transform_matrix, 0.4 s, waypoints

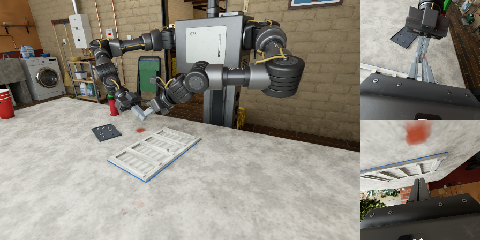R 500 -98 82, 0 82 -57, -100 0 0, 2. L 501 -66 112, 0 -83 -56, -100 0 0, 11. Base. Camera 1031 457 388, -75 -52 -40, -56 83 -3
right matrix: 0.001 -1.000 0.003 0.500 -0.572 0.002 0.820 -0.098 -0.820 -0.002 -0.572 0.082; gripper: 0.002
left matrix: -0.001 -1.000 0.000 0.501 -0.560 0.001 -0.829 -0.066 0.829 0.000 -0.560 0.112; gripper: 0.011
base: 0.000 0.000 0.000

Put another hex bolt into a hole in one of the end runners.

right gripper: 0.000
left matrix: -0.002 -1.000 0.001 0.500 -0.567 0.001 -0.824 -0.078 0.824 -0.002 -0.567 0.101
